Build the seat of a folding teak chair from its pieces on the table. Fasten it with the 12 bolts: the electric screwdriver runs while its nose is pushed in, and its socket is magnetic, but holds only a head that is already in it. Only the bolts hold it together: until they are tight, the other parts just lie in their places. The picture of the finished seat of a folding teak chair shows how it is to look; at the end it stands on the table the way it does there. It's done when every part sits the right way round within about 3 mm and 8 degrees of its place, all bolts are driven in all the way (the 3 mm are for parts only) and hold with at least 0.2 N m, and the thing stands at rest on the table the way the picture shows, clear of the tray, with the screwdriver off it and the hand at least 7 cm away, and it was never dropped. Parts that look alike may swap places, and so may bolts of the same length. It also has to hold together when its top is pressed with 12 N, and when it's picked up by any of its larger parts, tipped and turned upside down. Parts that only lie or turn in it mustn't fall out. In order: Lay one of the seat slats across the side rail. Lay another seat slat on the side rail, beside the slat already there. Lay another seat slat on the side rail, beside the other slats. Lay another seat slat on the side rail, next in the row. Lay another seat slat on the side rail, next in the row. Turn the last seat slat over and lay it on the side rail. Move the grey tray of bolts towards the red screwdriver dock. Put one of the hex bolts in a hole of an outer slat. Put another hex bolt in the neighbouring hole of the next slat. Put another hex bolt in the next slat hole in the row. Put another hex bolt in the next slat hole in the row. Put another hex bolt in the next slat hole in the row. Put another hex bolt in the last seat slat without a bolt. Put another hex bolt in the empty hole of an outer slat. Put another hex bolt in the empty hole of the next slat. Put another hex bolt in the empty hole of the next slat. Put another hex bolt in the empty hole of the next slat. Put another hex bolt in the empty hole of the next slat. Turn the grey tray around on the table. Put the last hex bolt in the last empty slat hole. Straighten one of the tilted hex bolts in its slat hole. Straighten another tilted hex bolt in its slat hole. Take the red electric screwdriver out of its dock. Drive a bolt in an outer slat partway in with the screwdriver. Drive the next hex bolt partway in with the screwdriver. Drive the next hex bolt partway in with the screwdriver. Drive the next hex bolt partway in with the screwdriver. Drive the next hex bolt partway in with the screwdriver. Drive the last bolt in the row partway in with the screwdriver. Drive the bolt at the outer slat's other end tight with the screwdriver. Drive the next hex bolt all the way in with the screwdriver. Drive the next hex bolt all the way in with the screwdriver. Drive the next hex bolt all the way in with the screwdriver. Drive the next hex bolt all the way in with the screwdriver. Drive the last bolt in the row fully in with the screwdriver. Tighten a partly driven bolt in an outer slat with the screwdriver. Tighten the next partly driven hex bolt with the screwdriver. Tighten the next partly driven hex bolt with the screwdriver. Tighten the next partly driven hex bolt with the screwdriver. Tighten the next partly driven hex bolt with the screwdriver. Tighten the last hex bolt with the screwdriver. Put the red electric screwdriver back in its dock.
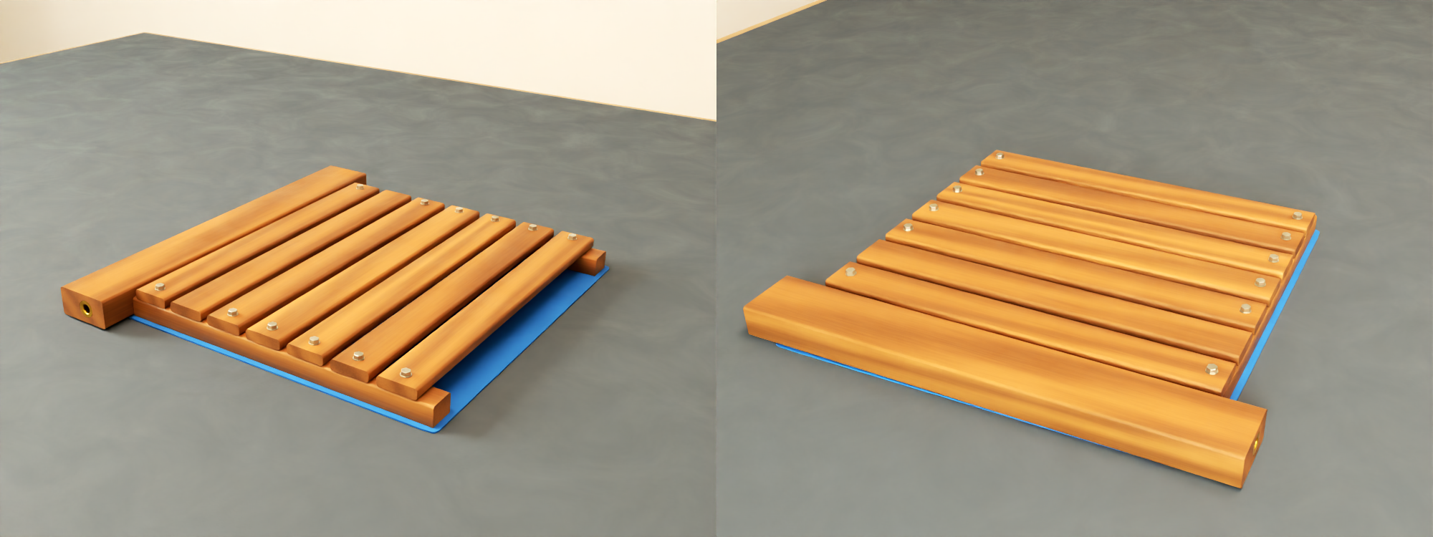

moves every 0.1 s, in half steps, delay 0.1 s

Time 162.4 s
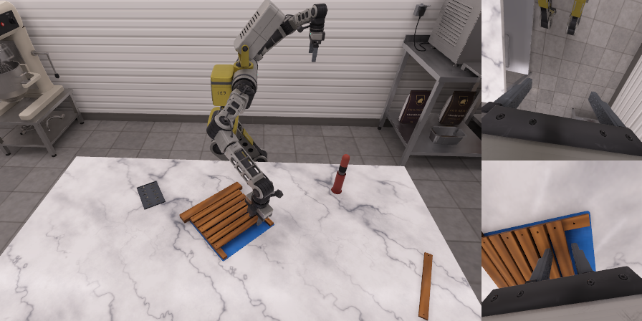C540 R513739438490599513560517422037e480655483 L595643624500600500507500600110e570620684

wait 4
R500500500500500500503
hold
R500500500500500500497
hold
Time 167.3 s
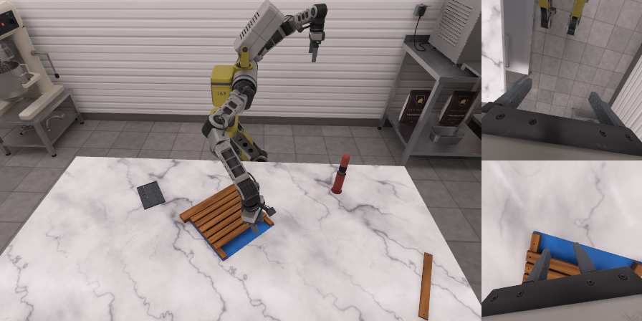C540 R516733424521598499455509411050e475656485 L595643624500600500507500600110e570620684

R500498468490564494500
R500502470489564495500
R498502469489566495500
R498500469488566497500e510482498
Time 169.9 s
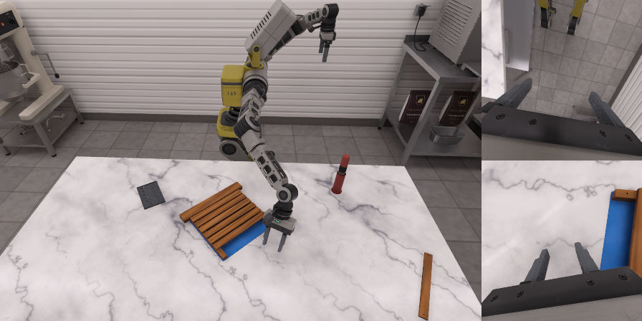C540 R529733401477588460413500550050e509654479 L610643623500600500507500600110e586620683

R500500500 B554500500
B558500501
R502500501 B562500501
B565500500
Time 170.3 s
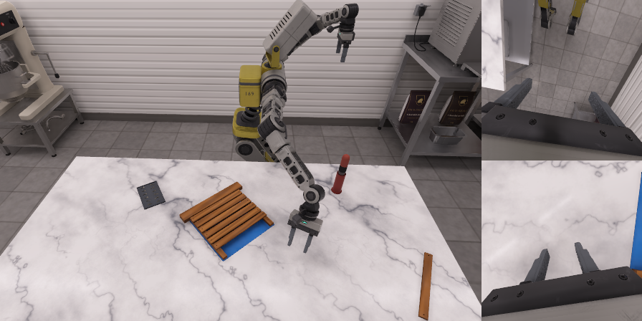C540 R553733400477588459413500550050e532654478 L634643622500600500507500600110e609620681

R500502500 B568500500
B570500501
R503500499 B571500501
B571500501
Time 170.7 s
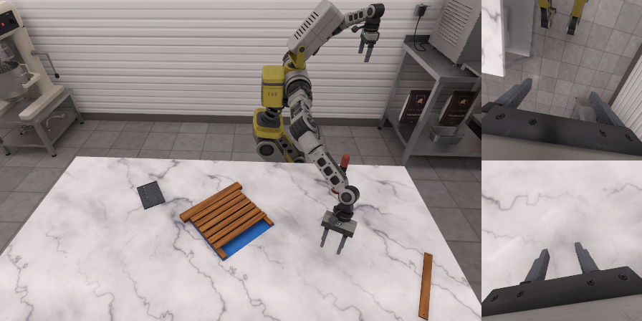C540 R584733398477588459413500549050e563654476 L664643620500600500507500600110e639620680

R500500500 B570500500
R497500501 B569500500
B567500501
R500500500 L499500502 B565500501
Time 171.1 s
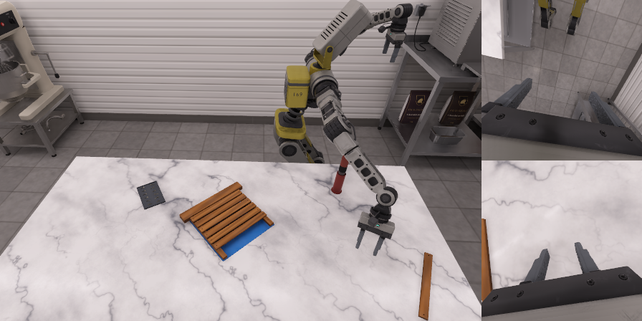C540 R616733396477588459413500549050e594654474 L695643618500600500507500600110e671620678

B562500501
R498500499 L500500500 B559500500
B554500500
B549500500
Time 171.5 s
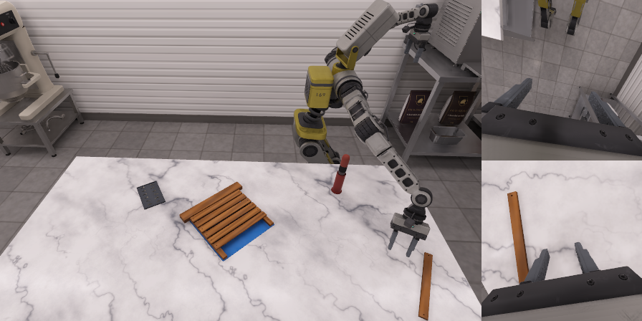C540 R644733394477588459413500549050e622654472 L723643617500600500506500600110e698620676

B544500501
R502500501 B539500501
R502500501 B532500500
R498500499 B525500500
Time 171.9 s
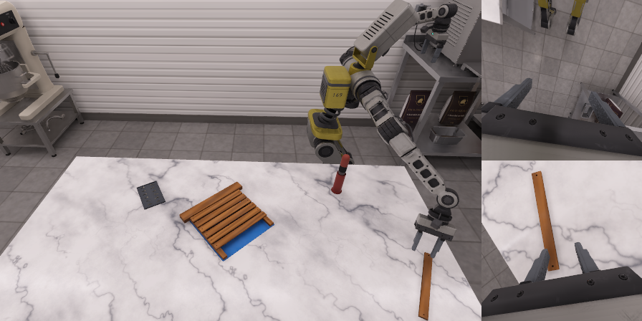C540 R664733393477588459413500549050e643654471 L743643616500600500506500600110e718620675

L496498498 B519500500
B512500500
hold
hold
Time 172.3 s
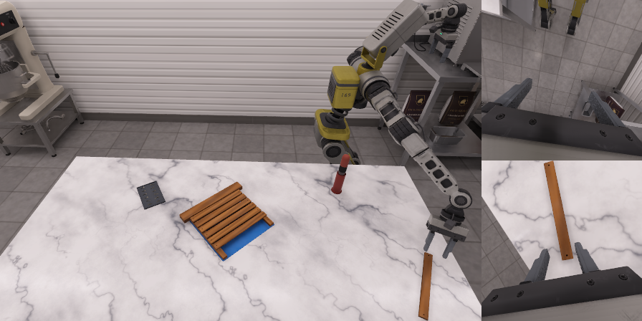C540 R673733392477588459413500549050e651654470 L752643615500600500506500600110e727620674

hold
hold
hold
hold
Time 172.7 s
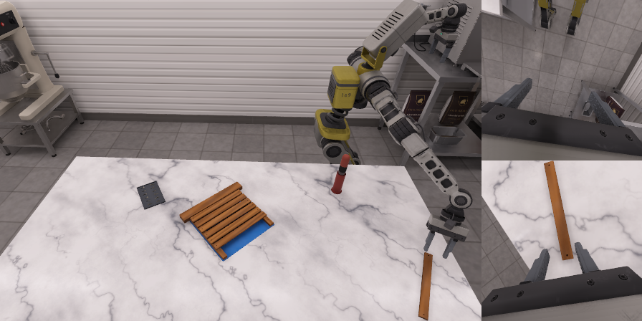C540 R673733392477588459413500549050e651654470 L752643615500600500506500600110e727620674

hold
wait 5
R496510498500500500496
R491526496
R489534495500502500500
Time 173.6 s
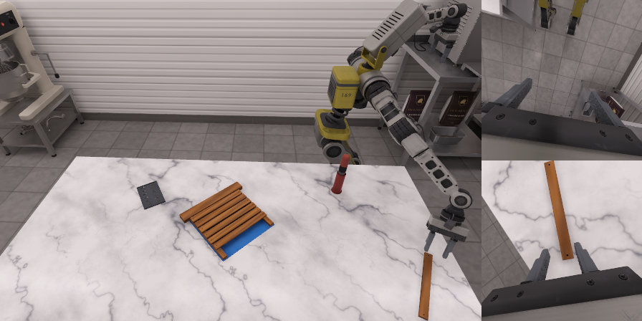C540 R673734392477588459413500549046e652654470 L752643615500600500506500600110e727620674

R491532496
R494528500
R496524498
R500516500500500500503
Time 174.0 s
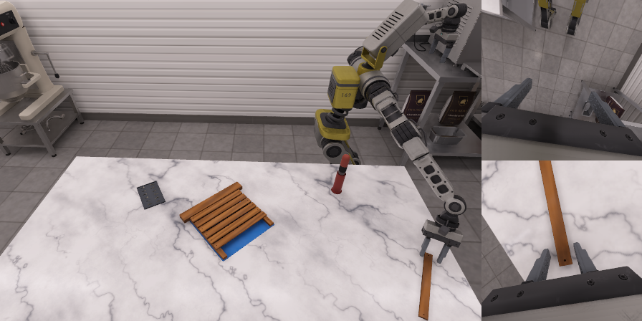C540 R671741391477588460413500550046e654658470 L752643615500600500506500600110e727620674

hold
R498500499500500500495
hold
R500500500500500500496
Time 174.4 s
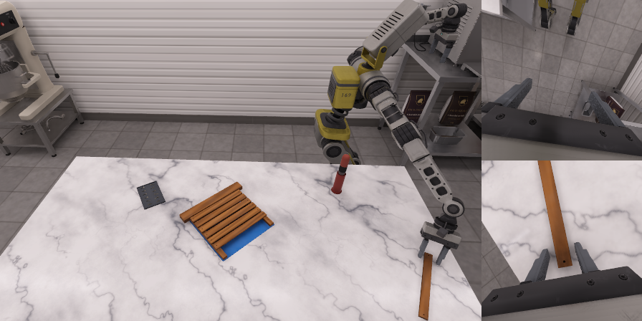C540 R671743391477589460413500550043e655659470 L752643615500600500506500600110e727620674

hold
R500500500500500500496
hold
R500500500500500500496
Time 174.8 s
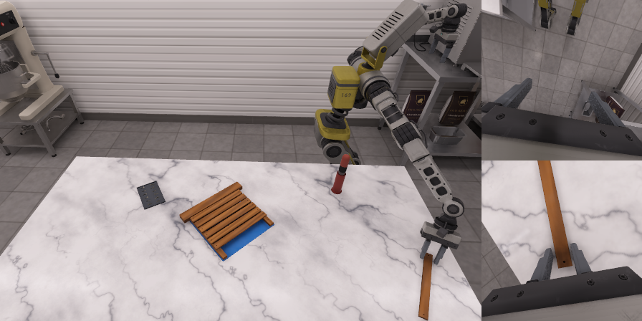C540 R671743391477589460413500550035e655659470 L752643615500600500506500600110e727620674

hold
R500500500500500500496
hold
R500500500500500500496
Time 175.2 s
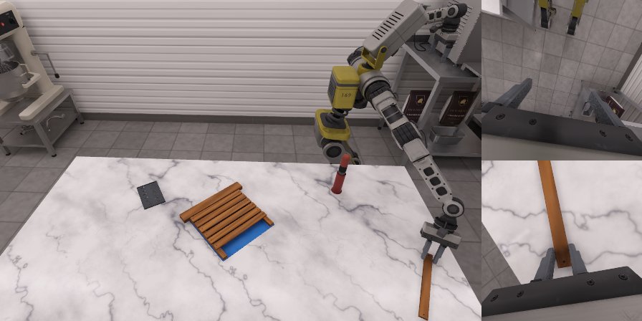C540 R671743391477589460413500550027e655659470 L752643615500600500506500600110e727620674

hold
R500500500500500500496
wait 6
R502500510
R506500526
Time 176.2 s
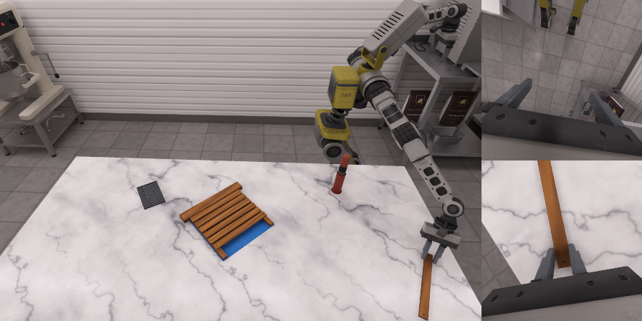C540 R671743391477589460413500550026e655659470 L752643615500600500506500600110e727620674

R507500546
R508500564
R511500572
R512500574
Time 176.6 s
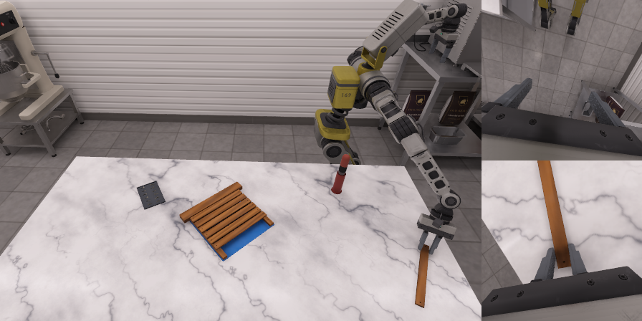C540 R672743403477588459413500550026e650652471 L752643615500600500506500600110e727620674

R512498574
R511496574e479478509
R511498572
R511500572
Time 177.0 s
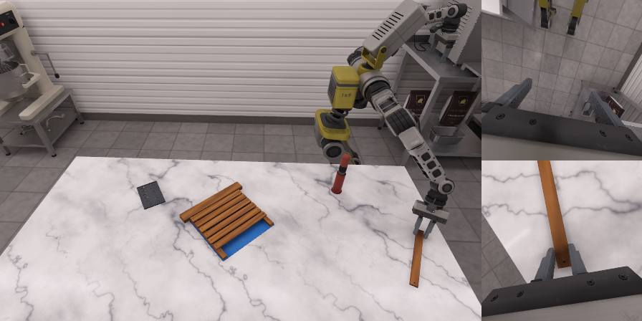C540 R675742419477588459413500550026e646645473 L752643615500600500506500600110e727620674

R512502566
R509502551
R505502535500500500518
R502500516
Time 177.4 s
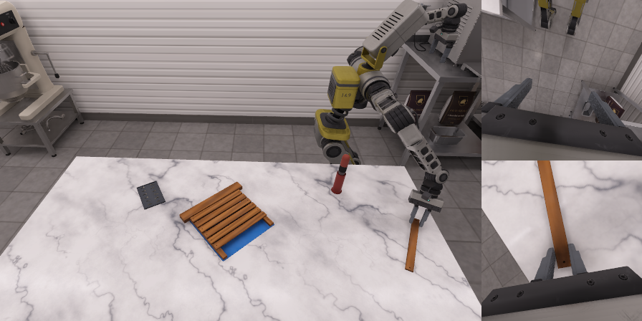C540 R677743432477588459413500550026e644642474 L752643615500600500506500600110e727620674

hold
hold
hold
hold
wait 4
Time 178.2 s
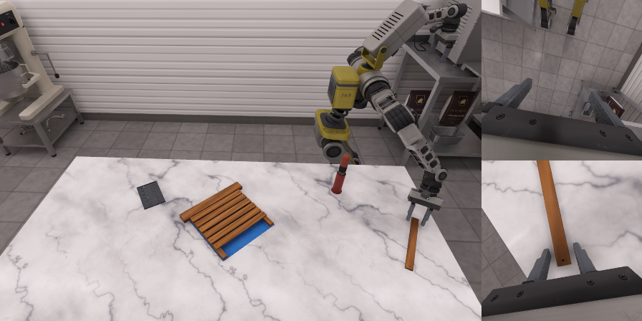C540 R678742433477588459413500550044e644642474 L752643615500600500506500600110e727620674

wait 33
R500494500502500501504
R503480499
R496470490505500498497
R484472470516500492500
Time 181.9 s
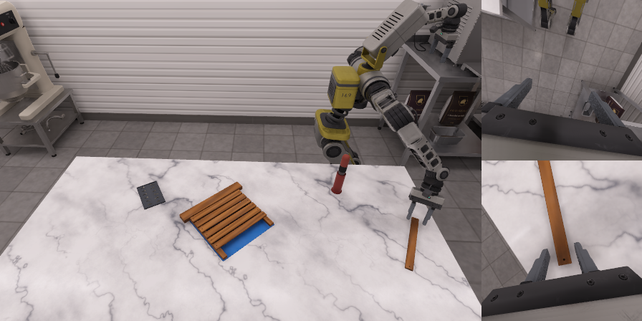C540 R678740433477589460413500550046e643641475 L752643615500600500506500600110e727620674

R473476450528500486504
R466482436534500482500e472514504
R463486433534500480500
R467492439534500480500
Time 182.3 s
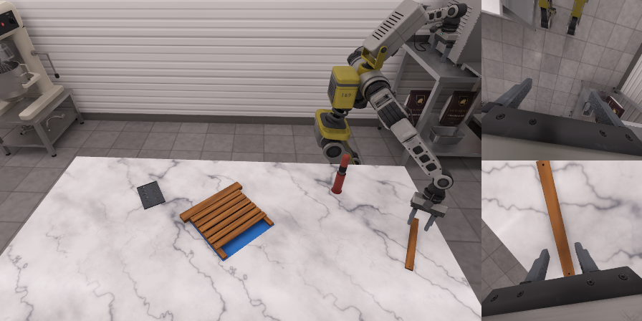C540 R671735421487597480414499550050e638640476 L752643615500600500506500600110e727620674

R473494450529498482500
R482494464521498487500
R490496478511498494500
R496498490
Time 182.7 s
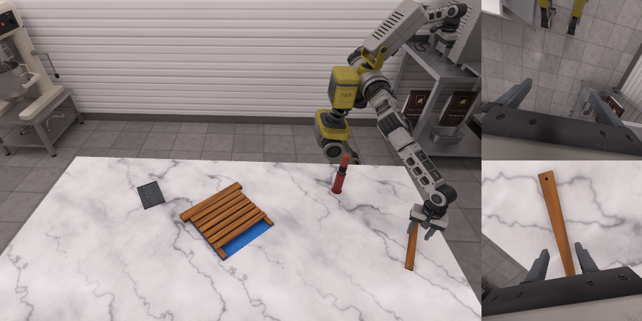C540 R666733411500600500413500550050e640650473 L752643615500600500506500600110e727620674

hold
hold
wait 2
R500506500500500500496
R497522501
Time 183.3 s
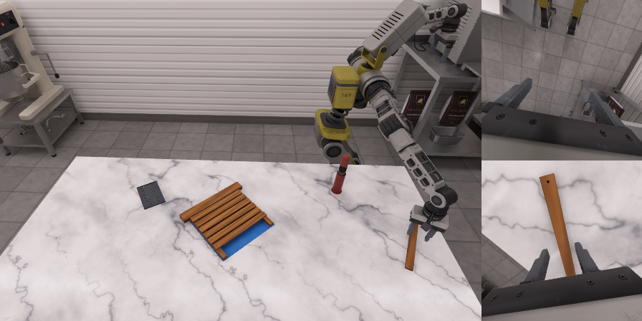C540 R666733411500600500413500549050e641651473 L752643615500600500506500600110e727620674

R497534501
R497536501500500500496
R497530501
R499524502500500500496
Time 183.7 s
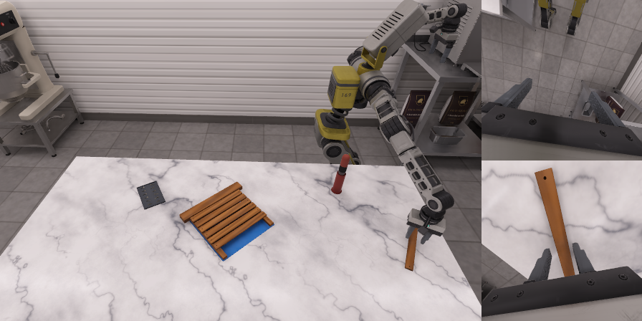C540 R665739411500600500413500549042e643653472 L752643615500600500506500600110e727620674

R500518500
R498510499
hold
R500500500
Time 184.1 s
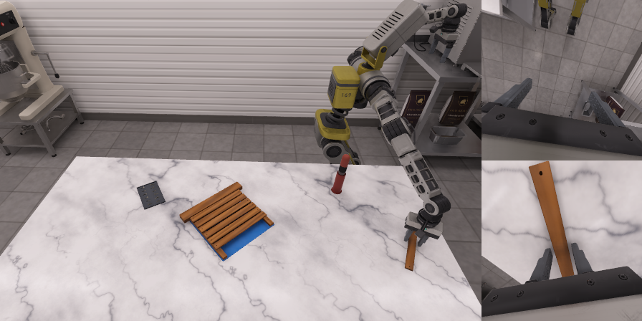C540 R665743411500600501413500549038e645655472 L752643615500600500506500600110e727620674

R500500500498500499496
R500500500
R500500500500500500496
hold
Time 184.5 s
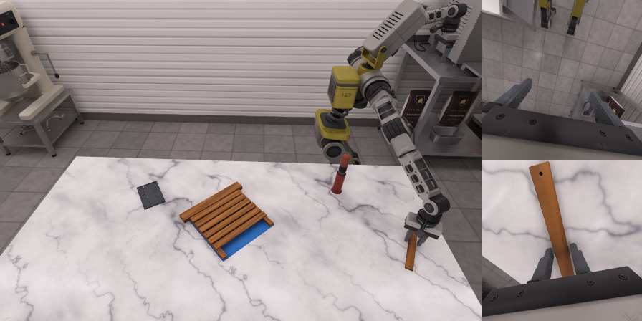C540 R665743411500600500413500549034e644655472 L752643615500600500506500600110e727620674

R500500500500500500496
hold
R500500500500500500496
hold
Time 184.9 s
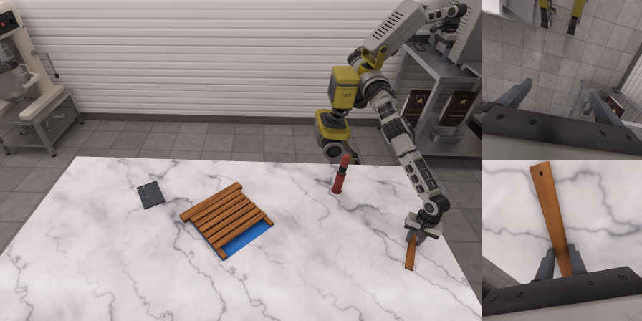C540 R665743411500600500413500549026e644655472 L752643615500600500506500600110e727620674

R500500500500500500496
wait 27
R500496500
R499484502
R497470501
R496454498
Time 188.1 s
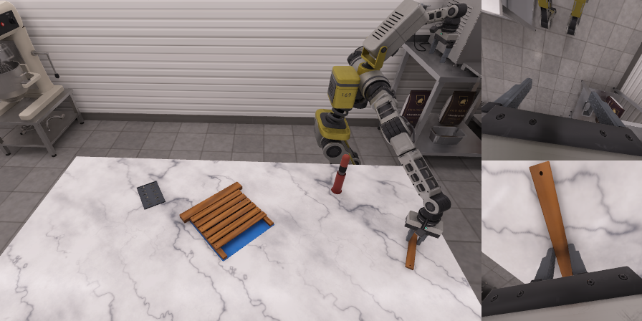C540 R665741411500600500413500549026e644654472 L752643615500600500506500600110e727620674

R498448499502500501500
R501454498e484490506
R501468498
hold
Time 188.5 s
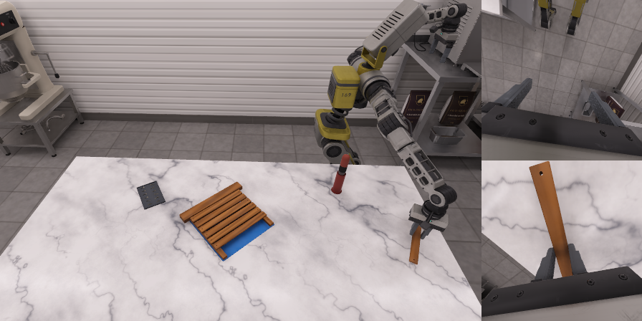C540 R665731411500600500413500549026e640650473 L752643615500600500506500600110e727620674

R500498500
hold
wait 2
B496500500
B490500500
